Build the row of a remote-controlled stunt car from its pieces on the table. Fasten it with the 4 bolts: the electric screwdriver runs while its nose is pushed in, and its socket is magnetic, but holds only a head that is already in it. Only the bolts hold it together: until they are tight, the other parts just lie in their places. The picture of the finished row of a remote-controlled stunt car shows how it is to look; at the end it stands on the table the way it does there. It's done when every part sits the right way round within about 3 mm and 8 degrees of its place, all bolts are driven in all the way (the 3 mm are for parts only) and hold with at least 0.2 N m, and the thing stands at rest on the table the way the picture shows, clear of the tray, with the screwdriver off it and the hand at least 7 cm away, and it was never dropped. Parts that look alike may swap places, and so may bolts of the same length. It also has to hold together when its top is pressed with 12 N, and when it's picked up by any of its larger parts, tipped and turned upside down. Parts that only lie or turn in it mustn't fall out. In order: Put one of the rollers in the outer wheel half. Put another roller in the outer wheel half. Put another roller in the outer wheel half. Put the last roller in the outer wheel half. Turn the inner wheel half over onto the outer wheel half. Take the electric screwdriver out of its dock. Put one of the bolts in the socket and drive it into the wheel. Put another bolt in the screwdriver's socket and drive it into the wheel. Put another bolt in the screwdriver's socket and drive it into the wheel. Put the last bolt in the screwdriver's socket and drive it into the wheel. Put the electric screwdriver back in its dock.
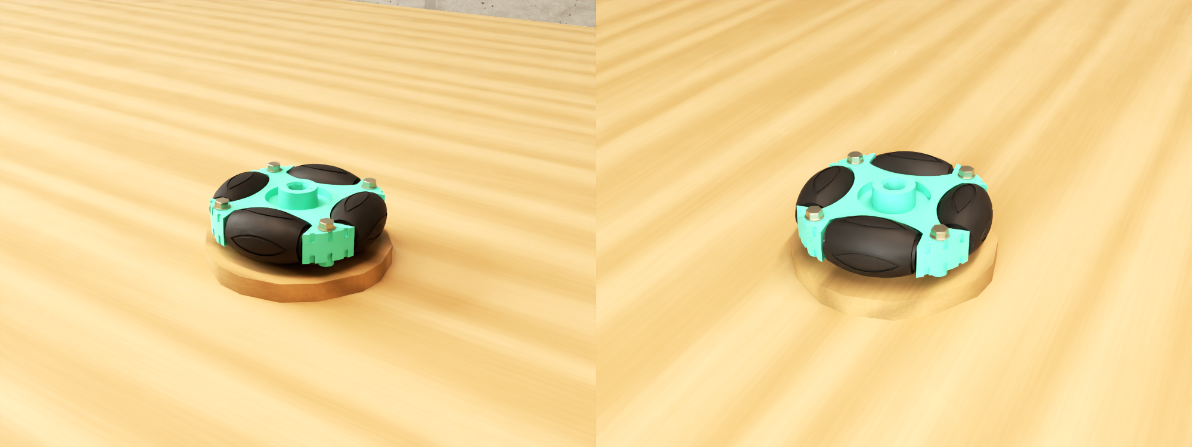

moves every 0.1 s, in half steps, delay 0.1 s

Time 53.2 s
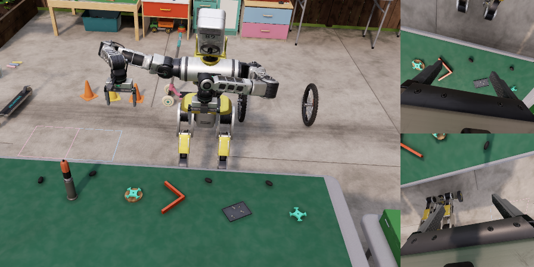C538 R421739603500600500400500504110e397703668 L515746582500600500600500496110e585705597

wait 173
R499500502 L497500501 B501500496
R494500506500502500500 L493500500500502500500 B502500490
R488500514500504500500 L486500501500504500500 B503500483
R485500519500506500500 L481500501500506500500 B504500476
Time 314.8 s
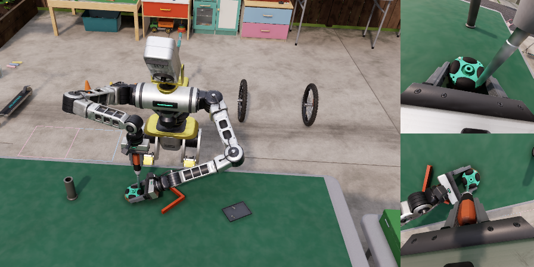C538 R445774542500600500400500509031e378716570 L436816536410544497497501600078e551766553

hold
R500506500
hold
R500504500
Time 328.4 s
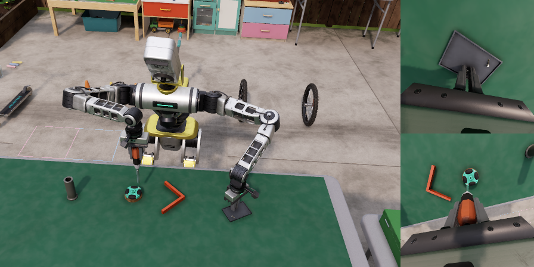C538 R445765542500600500400500509031e379711572 L554817521500600500429500429007e589735577

hold
hold
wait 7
L504498498
L506496494
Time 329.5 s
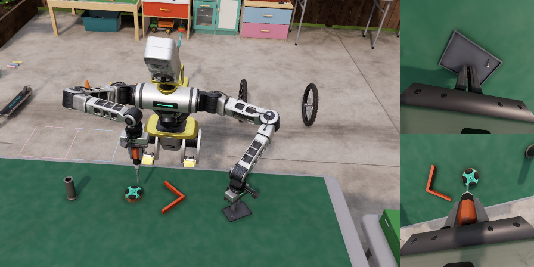C538 R445765542500600500400500509031e379711572 L554817521500600500429500429006e589735577

L509498489
L507502488
L504504493
hold
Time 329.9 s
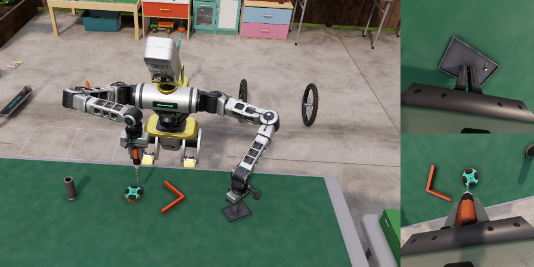C538 R445765542500600500400500509031e379711572 L555817519500600500429500429006e588735577

L502502501
L500502500498500499505
hold
hold
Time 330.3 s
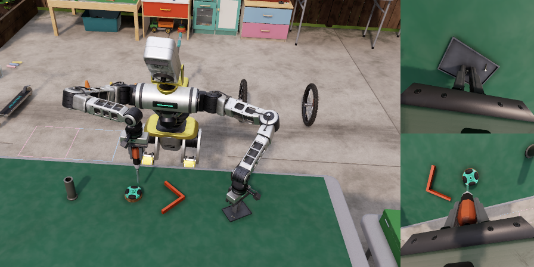C538 R445765542500600500400500509031e379711572 L556818519501600499429500429011e588735577

hold
hold
L498500503
L494500506
L493502508
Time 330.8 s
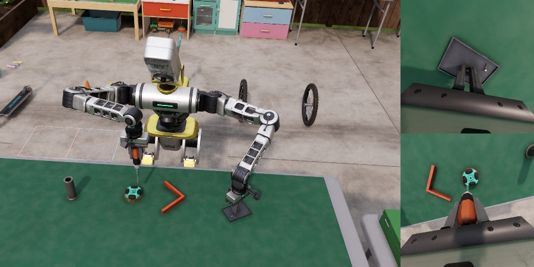C538 R445765542500600500400500509031e379711572 L555818519501600499429500429011e589735577

L493502508
L493502508
hold
L496502502
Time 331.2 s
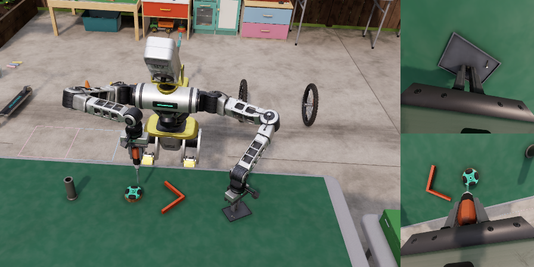C538 R445765542500600500400500509031e379711572 L554818521501600499429500429011e589735577

hold
hold
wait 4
L500502500502500501496
hold
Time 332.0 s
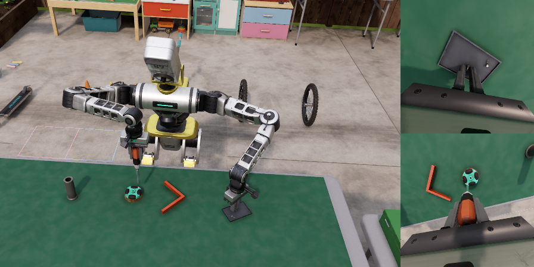C538 R445765542500600500400500509031e379711572 L554818521501600499429500429011e589735577

hold
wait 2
L503500499
L505500499
L506500497
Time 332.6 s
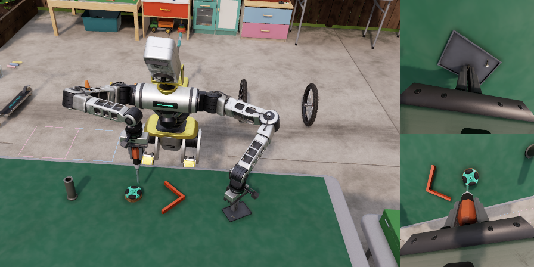C538 R445765542500600500400500509031e379711572 L554818521500600500429500429004e589735577

L502502497
hold
hold
L500502500497500501497
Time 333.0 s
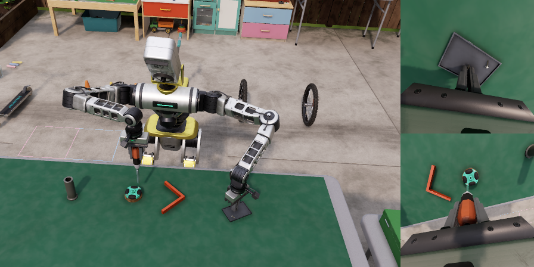C538 R445765542500600500400500509031e379711572 L554818521500600500429500429004e589735577

hold
L500502500500500500500
hold
hold
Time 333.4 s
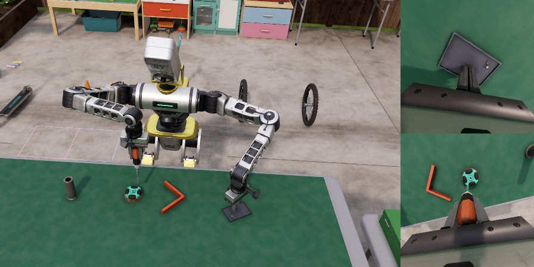C538 R445765542500600500400500509031e379711572 L554818521500600500429500429002e589735577

L500502500500500500504
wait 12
L500496500
L500486500
L497470501499502502500
L492460502501506503500
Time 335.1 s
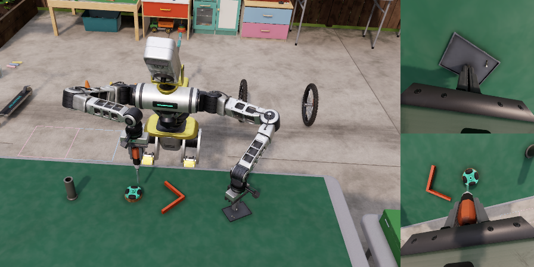C538 R445765542500600500400500509031e379711572 L554815521500600499429499429002e589735578

L481458501500516507500
L466458499500528516500
R500496500 L445468499499542525500
R500492500 L427482499497554533500
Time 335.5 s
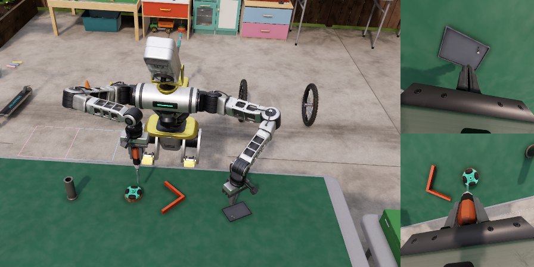C538 R445765542500600500400500509031e379711572 L548806521491600500419493442002e590733580

R500482500 L416492498491562539500
R500472500 L413496499485566542500
R503466495 L410496499478566543500
R506466490 L409496501474564545500
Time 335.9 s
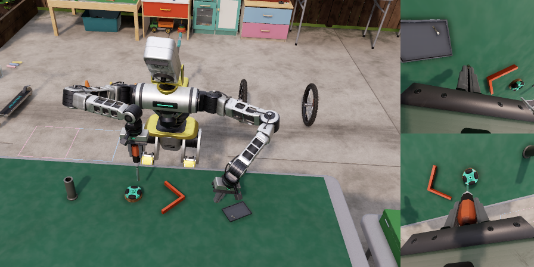C538 R445761542500600500400500509031e379710572 L530805521463593504408464487002e589736577

R509470480 L410496499470562545500
R512474470 L411494498465558545500e486526480
R513480461 L411492498461554544500
R513488457 L411490498455552546500
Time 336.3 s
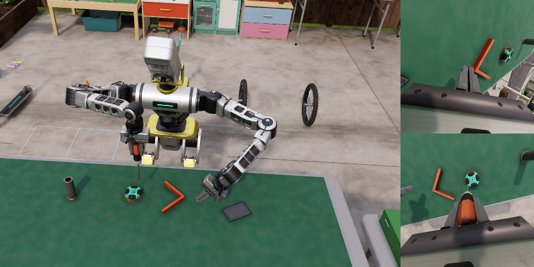C538 R447755536500600500400500509031e383708571 L510803521437577507430439538002e586741573

R514492455 L414488497453548547500
R516492456 L416486498448544546500
R516492461 L416488498445538547500
R515492465 L417490496443534548500
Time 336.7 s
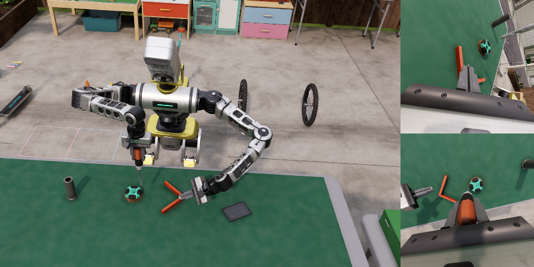C538 R450753527500600500400500509031e390708567 L491801520416554510473444578002e582751569

R510492474 L417488496441530547500
R506494481 L417484496440524544500
R503496490 L420484498448516539500
L425488503456510532500e455550490
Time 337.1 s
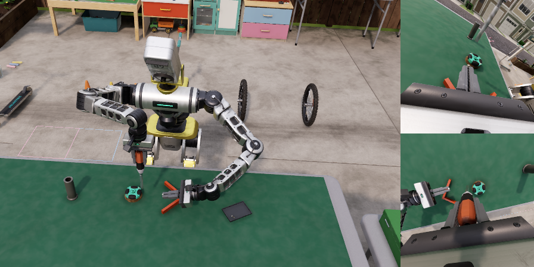C538 R452752521500600500400500509031e395709565 L472798520404526512507479598002e573767566

Re501492503 L433494505469506522500
R500498500 L441498506482502511500
L451500504493502505500
L460502502
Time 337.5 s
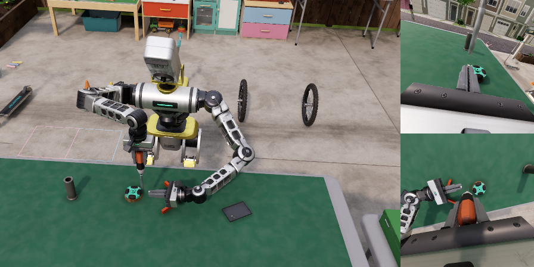C538 R452752521500600500400500509031e396708565 L458797521402514512512500599002e563775564

L471502502
L482500503
L492498502
hold
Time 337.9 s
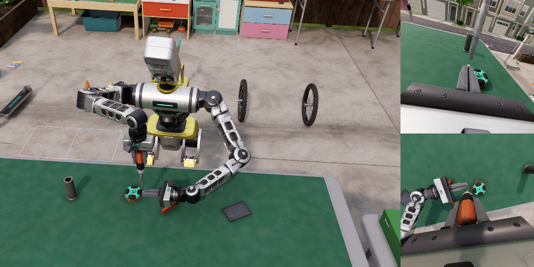C538 R452752521500600500400500509031e396708565 L452797521402514512513500599002e559777562

L499500502
hold
L500500500
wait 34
L500498500
L497494501
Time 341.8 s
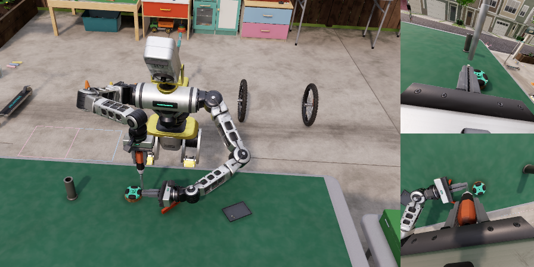C538 R452752521500600500400500509031e396708565 L452797521402514513513500599002e559776562

L497488501
L500486500
L500484500
L500486500
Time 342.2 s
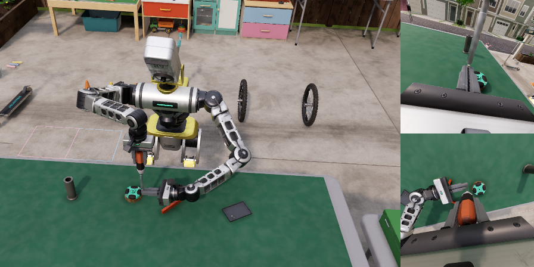C538 R452752521500600500400500509031e396708565 L452794521402514513513500599002e559775562

L500488500
L499488497
L499484497
L499484497
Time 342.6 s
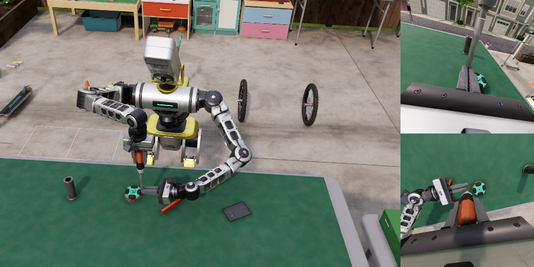C538 R452751521500600500400500509031e396708565 L451792521402515513513500599002e559774561

L500488500
L500490500
L500494500
L500500500
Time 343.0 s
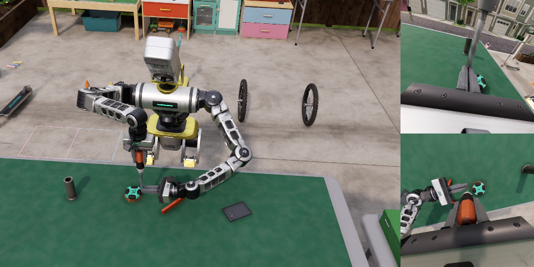C538 R452751521500600500400500509031e396707565 L452791521402515512513500599002e560773561

L500502500
L500504500
L499504502
hold
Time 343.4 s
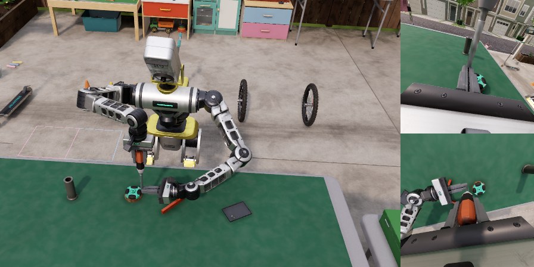C538 R452751521500600500400500509031e396707565 L452792521402515513513500599001e560774561

hold
L500500500
hold
L500500500499500502540
L500500500499500502540
L500500500500500500537
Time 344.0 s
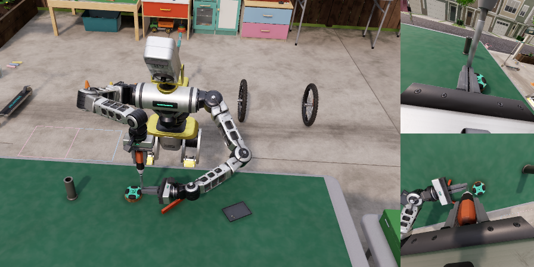C538 R452752521500600500400500509031e396708565 L452792521402514513513501599013e559774561

hold
L500502500
hold
hold
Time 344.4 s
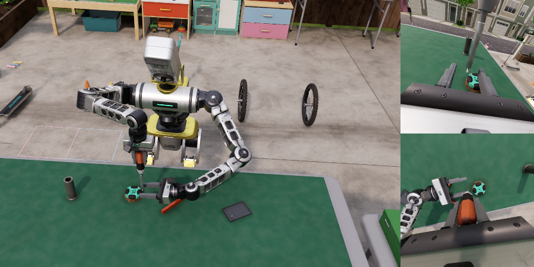C538 R452752521500600500400500509031e396708565 L451792521402514513513501599050e559774561

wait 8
L504500500500500500509
L513502498
L517508498500498500519
R497502501 L519514504500498496500
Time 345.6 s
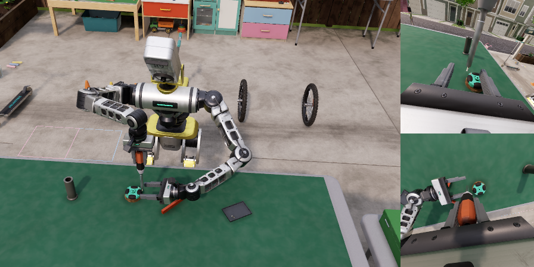C538 R452752521500600500400500509031e396708565 L453793521402514513513501599059e560775562

R493508508 L510520515501498491509
R487516518 L492524526499494486500
R481522526 L476528534499492481507
R476528530 L466528536500490477500
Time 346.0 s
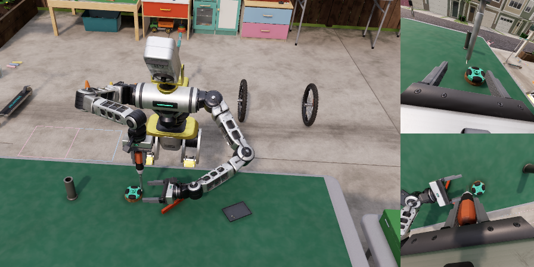C538 R451754523500600500400500509031e393709566 L454797524403520510510500600087e563774563

R476530530 L463528536500490477510
R480532527 L465526537499490478500
R485532519 L466528536499490481500
R492534507 L465530528499492486500
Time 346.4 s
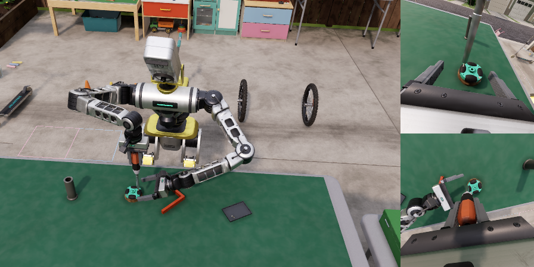C538 R446761529500600500400500509031e385711568 L447803532407537502502500600104e562765558

R497532501 L466534520499494490500
R500526500 L470538508
R500514500 L474536501
R499508502 L481532501501500498500
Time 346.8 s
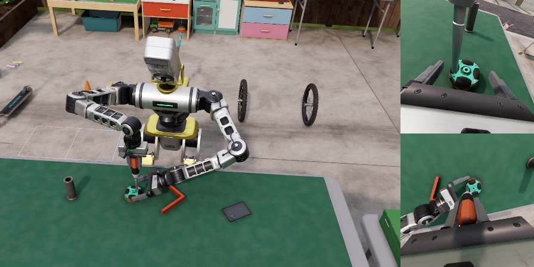C538 R445768530500600500400500509031e383714568 L439810537410543497497501600104e553758551

R497504501 L489524498
L497514498
L500506500
hold
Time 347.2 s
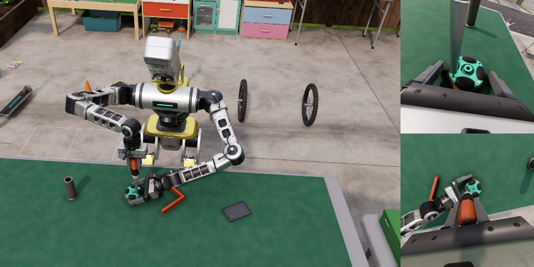C538 R444770530500600500400500509031e382715568 L436816537410544498497500600104e550762552

hold
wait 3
L500500500500500500460
L500500500500500500460
L500500500500500500460
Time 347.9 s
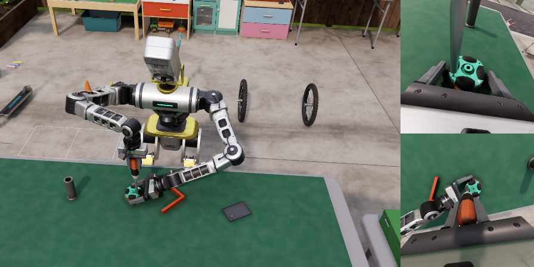C538 R444770530500600500400500509031e382715567 L437816537410544497497500600081e550763552

L500500500500500500490
L500500500500500500490
L500500500500500500490
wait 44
R502498501
hold
R502500501
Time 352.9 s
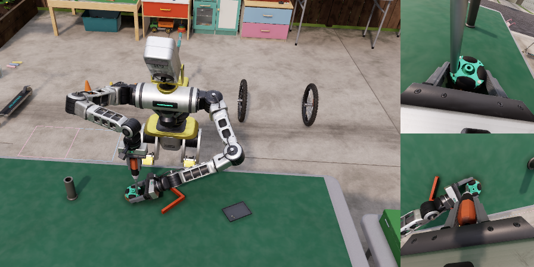C538 R444770530500600500400500509031e382715567 L437816537410544497497501600078e550763552

R501502503
R499506502
R500506500
R500506500
